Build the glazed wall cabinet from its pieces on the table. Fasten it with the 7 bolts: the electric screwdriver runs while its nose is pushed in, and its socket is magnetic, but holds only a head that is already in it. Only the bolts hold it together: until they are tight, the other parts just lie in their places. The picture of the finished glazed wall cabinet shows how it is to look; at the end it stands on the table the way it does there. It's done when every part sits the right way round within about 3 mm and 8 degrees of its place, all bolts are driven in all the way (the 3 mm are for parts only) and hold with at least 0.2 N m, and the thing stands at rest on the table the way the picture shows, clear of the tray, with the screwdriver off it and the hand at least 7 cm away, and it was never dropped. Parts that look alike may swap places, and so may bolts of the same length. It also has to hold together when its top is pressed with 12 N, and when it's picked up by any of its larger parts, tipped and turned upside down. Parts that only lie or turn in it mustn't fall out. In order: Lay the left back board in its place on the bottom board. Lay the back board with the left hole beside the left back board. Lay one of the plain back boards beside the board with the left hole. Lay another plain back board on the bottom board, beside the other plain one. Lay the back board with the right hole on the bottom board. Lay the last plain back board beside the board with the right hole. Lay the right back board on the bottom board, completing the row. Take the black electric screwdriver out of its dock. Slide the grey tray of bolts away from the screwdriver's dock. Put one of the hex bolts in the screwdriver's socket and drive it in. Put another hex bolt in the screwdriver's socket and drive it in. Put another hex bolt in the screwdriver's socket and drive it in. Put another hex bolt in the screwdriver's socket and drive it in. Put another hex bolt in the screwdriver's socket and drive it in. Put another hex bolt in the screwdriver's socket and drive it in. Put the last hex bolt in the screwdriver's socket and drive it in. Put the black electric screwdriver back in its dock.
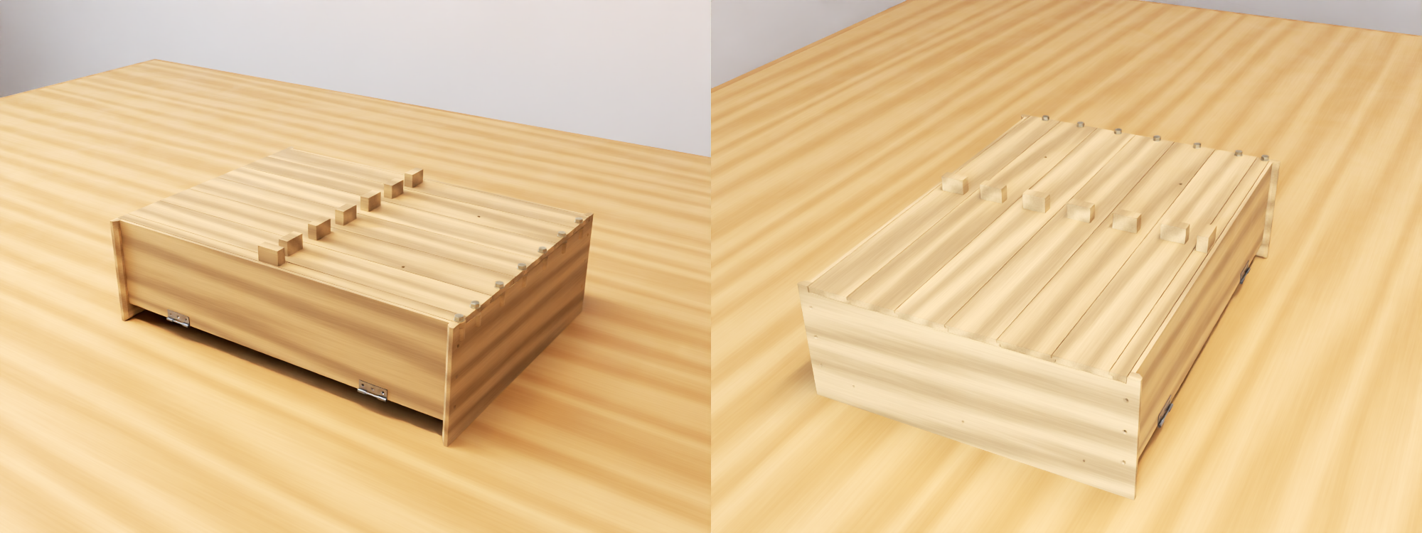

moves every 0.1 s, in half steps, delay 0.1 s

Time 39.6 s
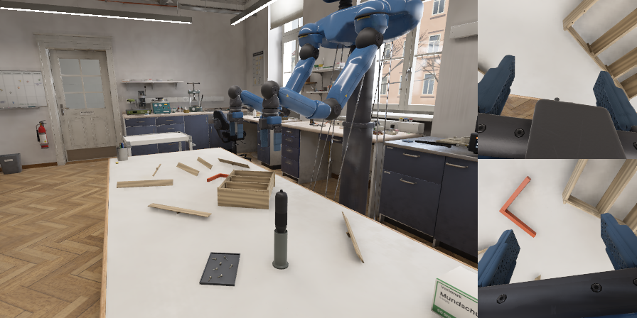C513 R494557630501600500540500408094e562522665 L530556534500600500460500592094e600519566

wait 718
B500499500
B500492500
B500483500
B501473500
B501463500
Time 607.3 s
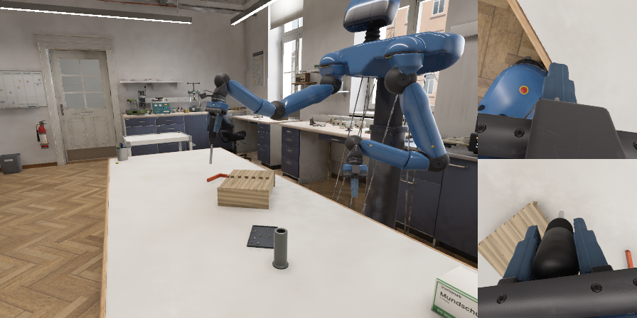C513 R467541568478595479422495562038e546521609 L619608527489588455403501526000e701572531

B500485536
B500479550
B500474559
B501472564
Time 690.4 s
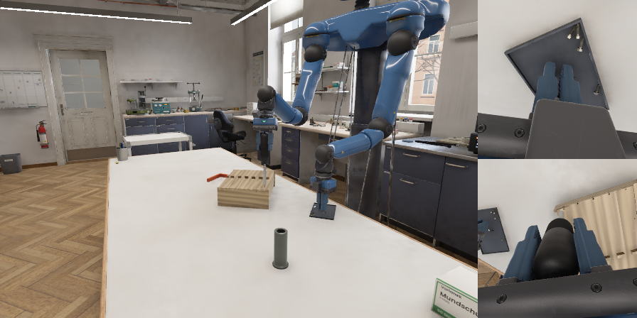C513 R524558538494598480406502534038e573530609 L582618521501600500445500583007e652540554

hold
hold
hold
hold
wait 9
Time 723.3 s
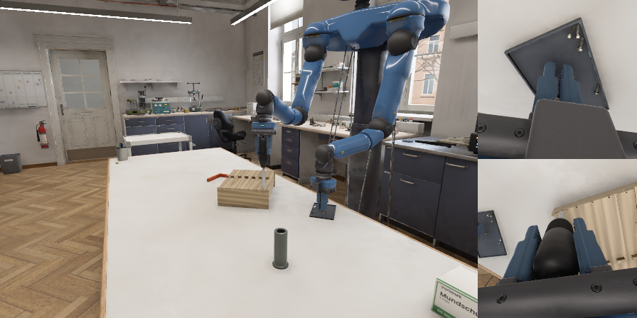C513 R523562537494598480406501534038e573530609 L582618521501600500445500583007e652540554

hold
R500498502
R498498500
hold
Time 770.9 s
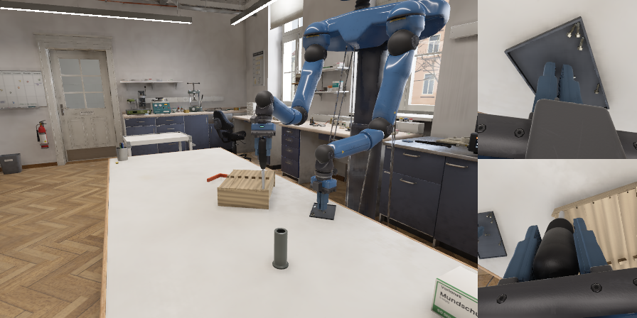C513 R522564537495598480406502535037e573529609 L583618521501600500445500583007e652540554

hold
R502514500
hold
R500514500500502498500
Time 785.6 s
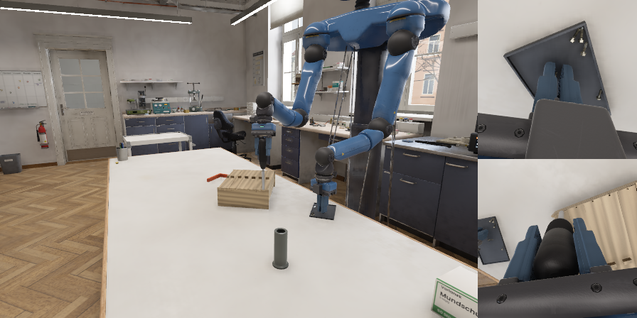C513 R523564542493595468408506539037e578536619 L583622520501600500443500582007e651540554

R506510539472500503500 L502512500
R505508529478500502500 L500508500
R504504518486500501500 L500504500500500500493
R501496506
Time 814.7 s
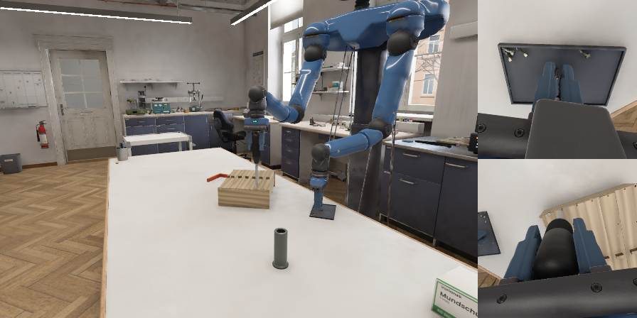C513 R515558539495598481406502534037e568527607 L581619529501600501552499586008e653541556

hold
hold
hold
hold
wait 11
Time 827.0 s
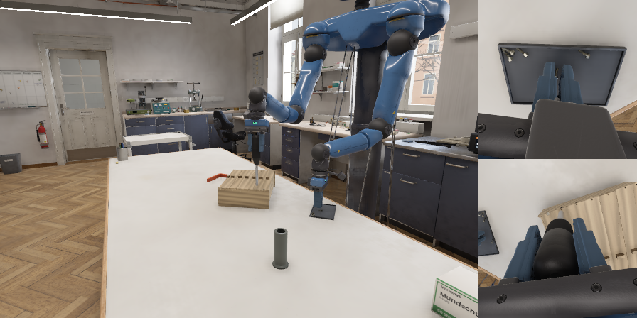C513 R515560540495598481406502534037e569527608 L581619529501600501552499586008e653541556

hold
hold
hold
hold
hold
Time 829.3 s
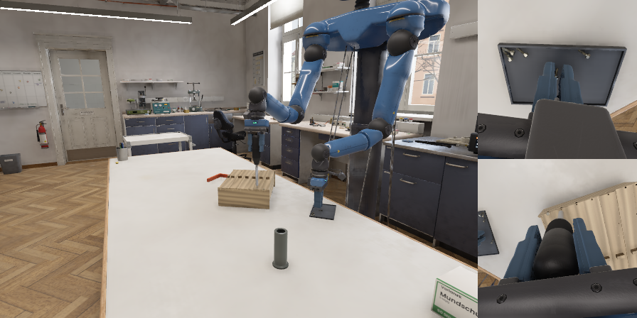C513 R515560540495598481406502534037e569527608 L581619529501600501552499586008e653541556

hold
hold
hold
hold
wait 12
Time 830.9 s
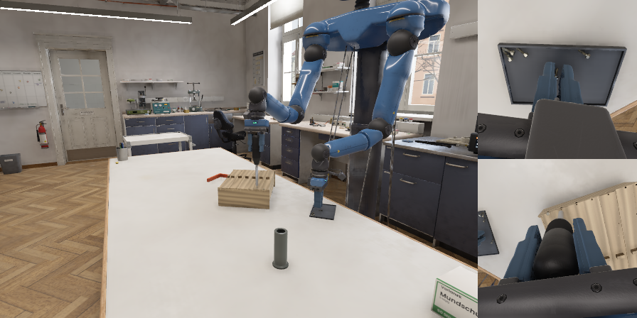C513 R515560540495598481406502534037e569527608 L581619529501600501552499586008e653541556

hold
hold
hold
hold
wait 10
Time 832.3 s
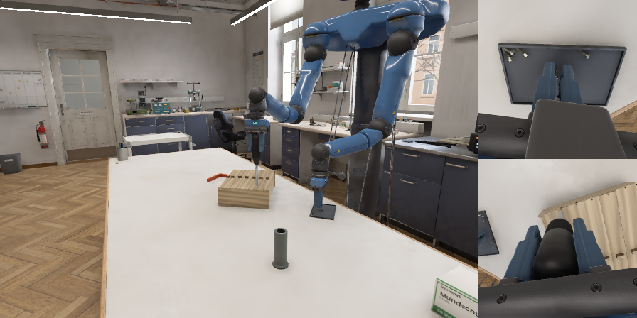C513 R515560540495598481406502534037e569527608 L581619529501600501552499586008e653541556

hold
hold
hold
hold
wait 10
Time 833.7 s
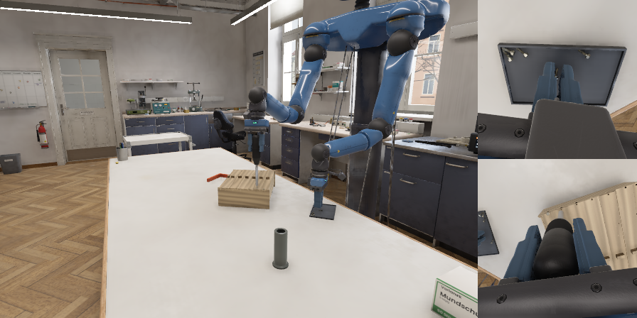C513 R515560540495598481406502534037e569527608 L581619529501600501552499586008e653541556

hold
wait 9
R500498500
R498500498
R498500496
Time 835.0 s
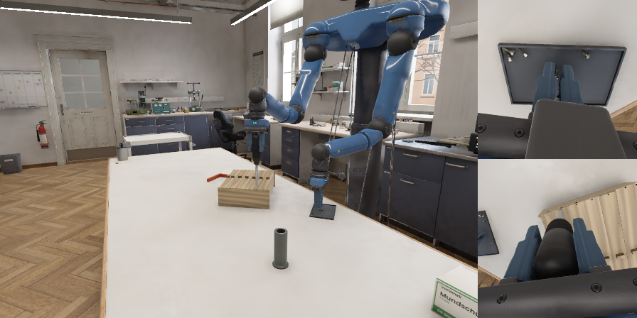C513 R515560540495598481406502534037e569527608 L581619529501600501552499586008e653541556

R498500496
R500500498
R502500500
R502500502
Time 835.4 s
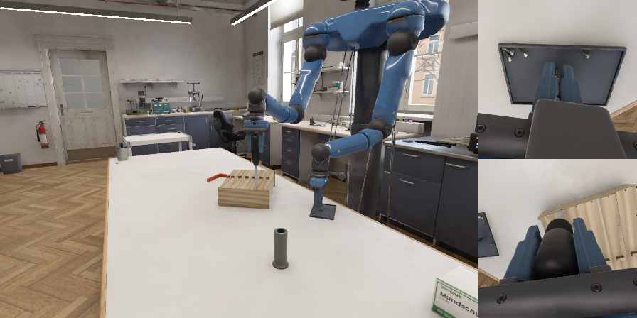C513 R515561539495598481406502534037e568527607 L581619529501600501552499586008e653541556

R502502502
hold
R502500500
hold
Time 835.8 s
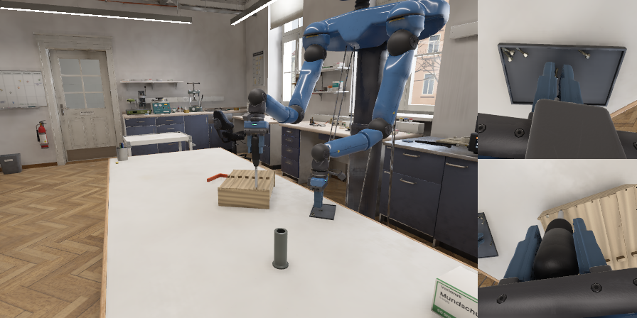C513 R515562539495598481406502534037e569527608 L581619529501600501552499586008e653541556

hold
R502496500500500498500
hold
hold
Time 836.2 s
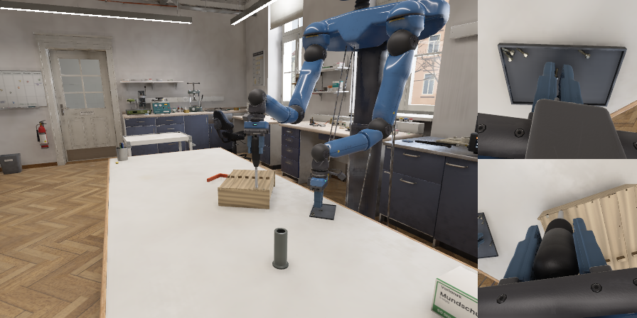C513 R515562539495598481406502534037e569527608 L581619529501600501552499586008e653541556

hold
hold
hold
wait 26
R500498500
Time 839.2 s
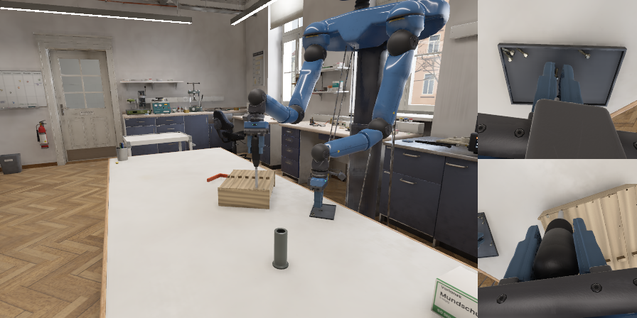C513 R515562539495598481406502534037e569527608 L581619529501600501552499586008e653541556

hold
R500498502
R500500502
hold
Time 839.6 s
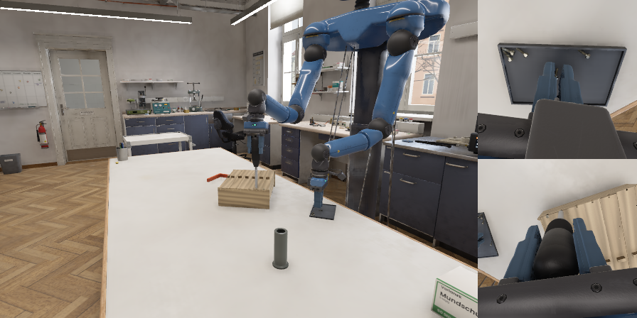C513 R515562539495598481406502534037e568527608 L581619529501600501552499586008e653541556

R502500502
R502500502
hold
R502502500
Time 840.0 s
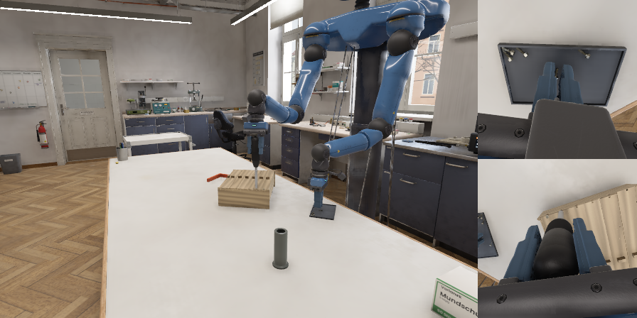C513 R515562539495598481406502534037e568527608 L581619529501600501552499586008e653541556

hold
R500502502
R500502502
hold
hold
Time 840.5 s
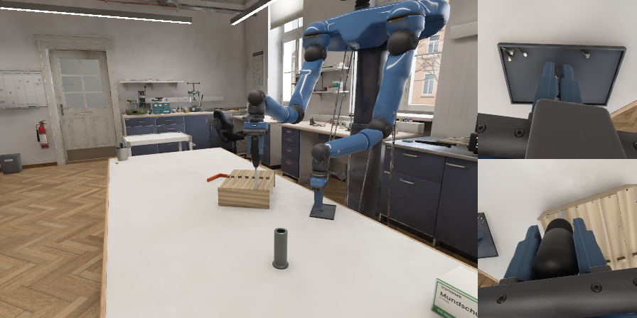C513 R515562539495598481406502534037e568527608 L581619529501600501552499586008e653541556

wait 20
R500502498
hold
hold
R500502502
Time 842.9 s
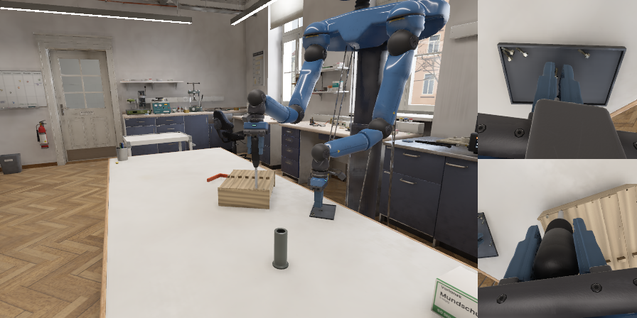C513 R515562539495598481406502534037e568527608 L581619529501600501552499586008e653541556

hold
R498502502
hold
R498502500
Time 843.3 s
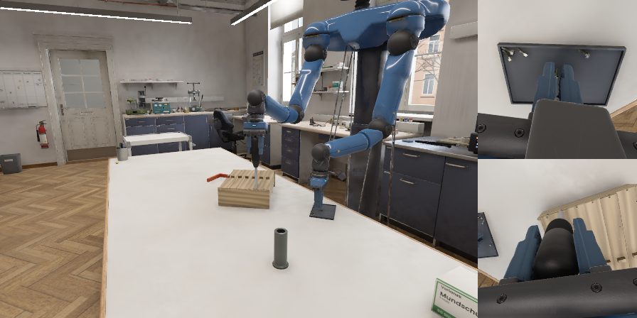C513 R514562539496598481406503534037e568527608 L581619529501600501552499586008e653541556

hold
R498502500
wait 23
R500500502
R500494502
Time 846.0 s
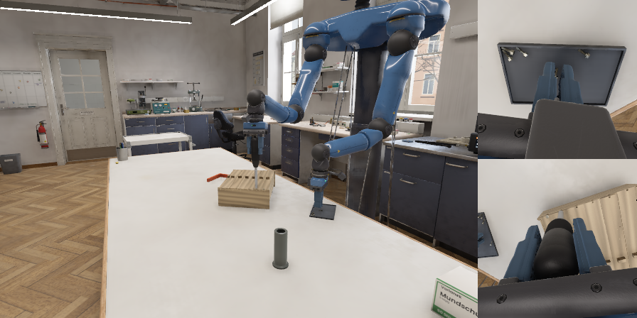C513 R514562539496598481406503534037e568527608 L581619529501600501552499586008e653541556

R500494502
hold
R500496498
hold
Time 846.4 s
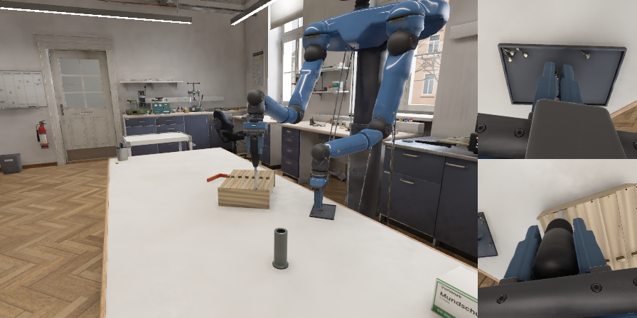C513 R514562539496598481406502534037e568527608 L581619529501600501552499586008e653541556

R502498498
R502500500
hold
hold
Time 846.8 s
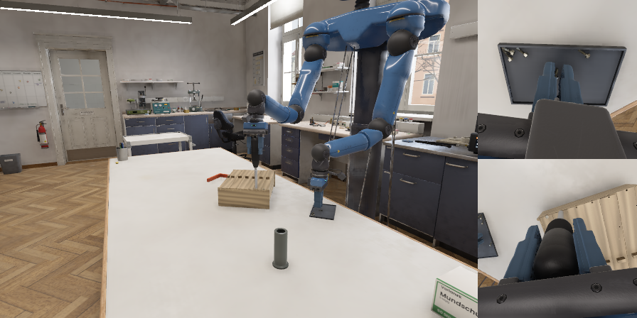C513 R514562539495598481406502534037e568527608 L581619529501600501552499586008e653541557

R502500500
hold
hold
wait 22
R502500498
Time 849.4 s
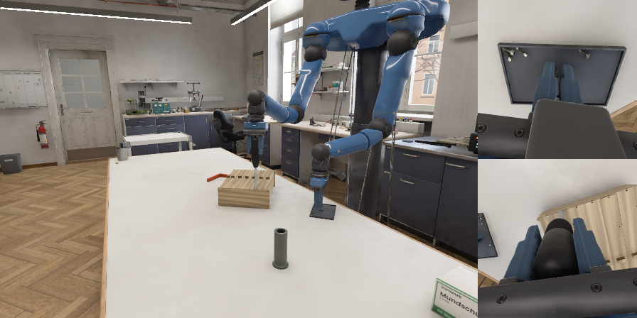C513 R514562539495598481406502534037e568527608 L581619529501600501552499586008e653541556

R504500498
R504498498
R506498501
hold
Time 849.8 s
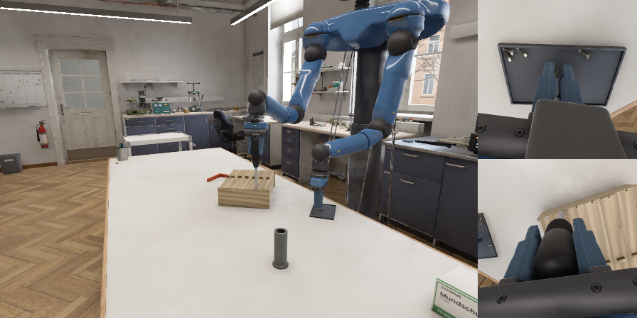C513 R515562539495598481406501534037e569527608 L581619529501600501552499586008e653541556

R504500502
R500500502
hold
R498502500
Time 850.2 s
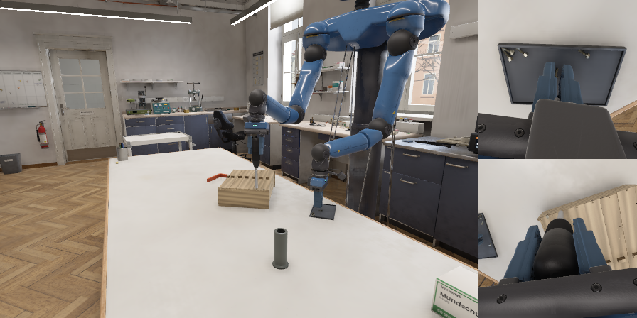C513 R515562539495598481406502534037e569527608 L581619529501600501552499586008e653541556

hold
hold
hold
hold
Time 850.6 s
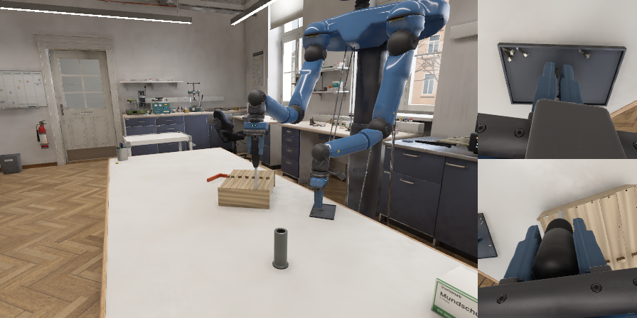C513 R514562539495598481406501534037e569527608 L581619529501600501552499586008e653541556

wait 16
R502498500
R500492502
hold
hold
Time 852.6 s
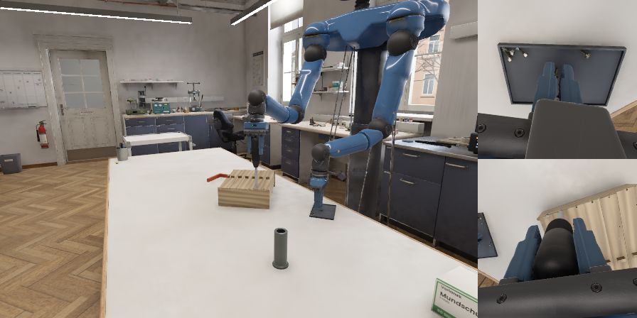C513 R515562539495598481406502534037e568527608 L581619529501600501552499586008e653541556

hold
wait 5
R502496500
hold
hold
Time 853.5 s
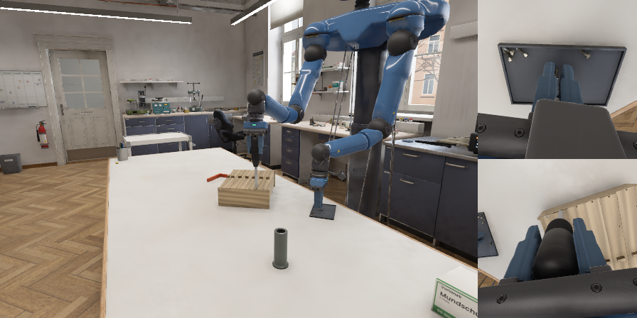C513 R514562539495598481406502534037e568527608 L581619529501600501552499586008e653541556

hold
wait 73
R500496502
hold
R500498502
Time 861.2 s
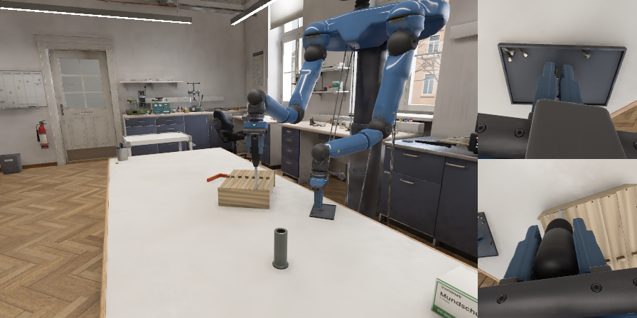C513 R514562539496598481406502534037e568527608 L581619529501600501552499586008e653541556

R500500500
R500500500
R500500498
hold
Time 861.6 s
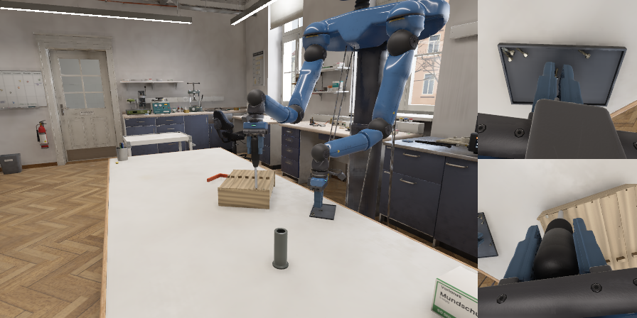C513 R514562539496598481406502534037e568527608 L581619529501600501552499586008e653541556

hold
R502500500
hold
hold
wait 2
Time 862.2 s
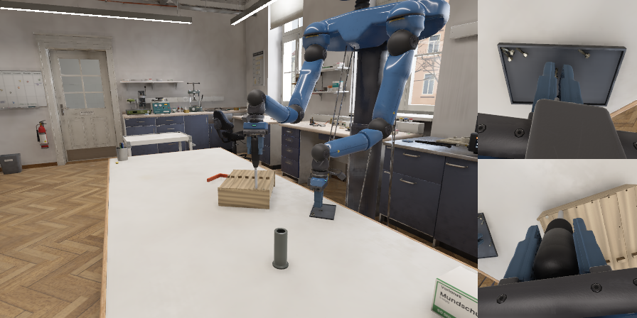C513 R514562539495598481406502534037e568527607 L581619529501600501552499586008e653541556

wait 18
R500504500
R500508500
R500512500
R502514500
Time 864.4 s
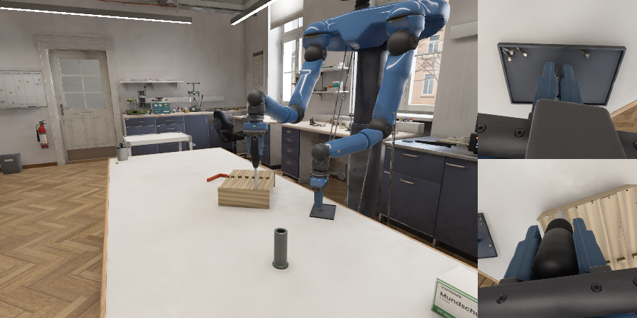C513 R514563539495598481406502534037e568527608 L581619529500600501552499586008e653541556

hold
R500512500500502498500
hold
R500514500
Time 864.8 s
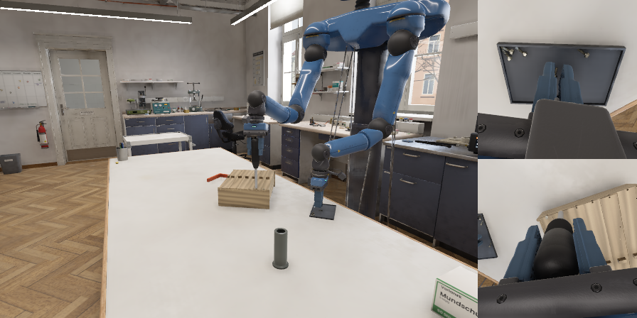C513 R514564539495598481406502535037e568527608 L581619529500600501552499586008e653541556

hold
hold
hold
R500516500
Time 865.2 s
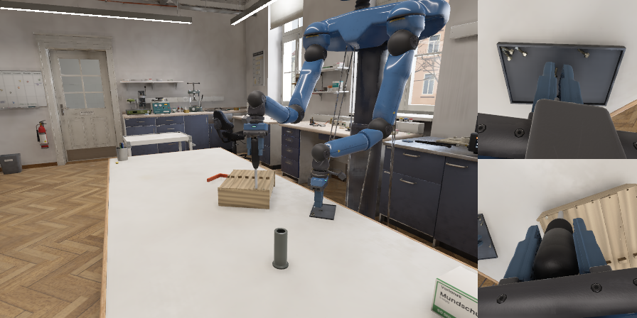C513 R514564539495598481406502535037e568527608 L581619529500600501552499586008e653541556

hold
R500514502500502500500
hold
R500516500
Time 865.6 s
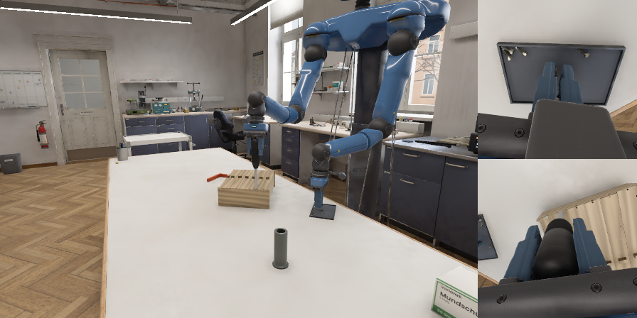C513 R514564539495598481407502536037e568527608 L581619529500600501552499586008e653541556

hold
R500514500
hold
R500514500500502498500
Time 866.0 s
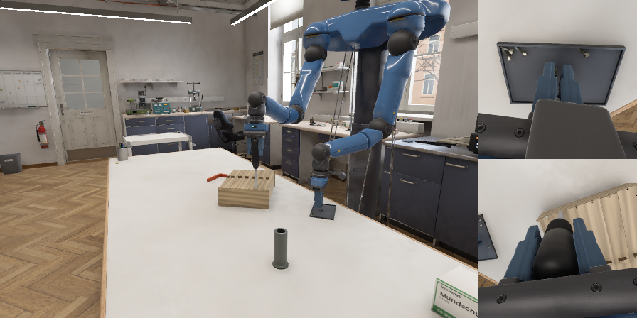C513 R514564539495598481407502536037e569527608 L581619529500600501552499586008e653541556

hold
R500516500
hold
R500514500
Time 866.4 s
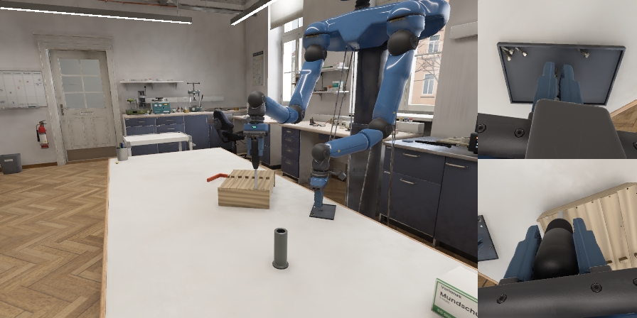C513 R514564539495598481407502537037e568527608 L581619529500600500552499586008e653541556

hold
hold
hold
R500514502500502498500
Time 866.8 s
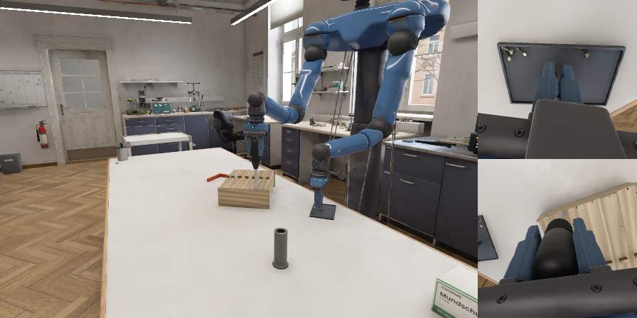C513 R514564539495598481407502537037e568527608 L581619529500600501552499586008e653541556

hold
hold
hold
R502514500
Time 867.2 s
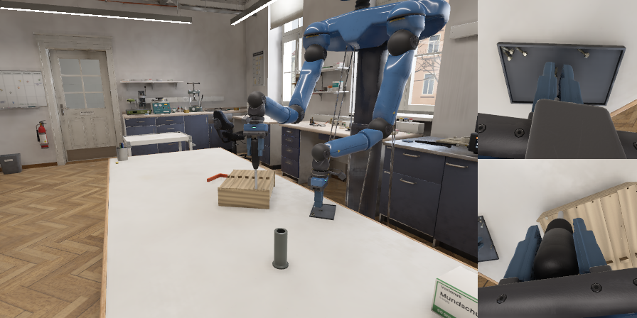C513 R514564539495598481407502537037e568527608 L581619529500600501552499586008e653541556

hold
hold
R500514500500502498500
hold
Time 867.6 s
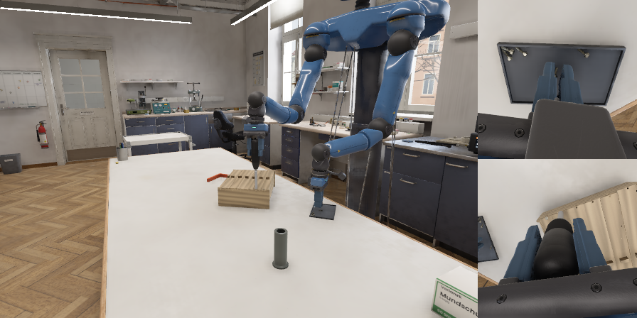C513 R514564539494598481407502538037e569527608 L581619529500600501552499586008e653541556

hold
hold
hold
hold
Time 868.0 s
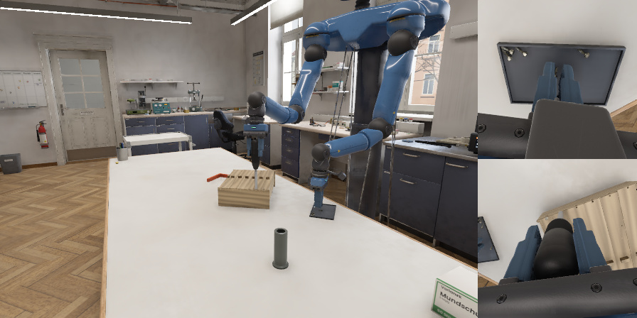C513 R514565539495598481408502538037e569527608 L581619529500600501552499586008e653541556

R500514500
R500514500500502500500
hold
hold
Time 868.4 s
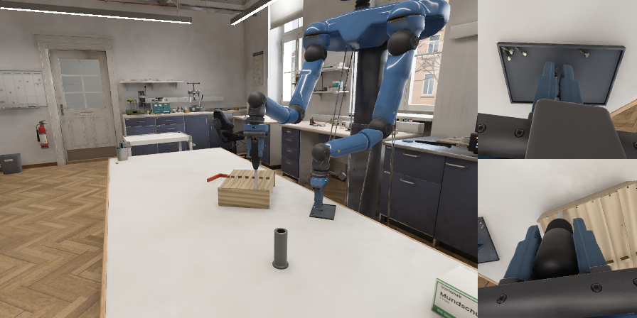C513 R514565539494598482408501538036e569527608 L581619529500600500552499586008e653541556

R500514500
hold
R500514500500502498500
hold
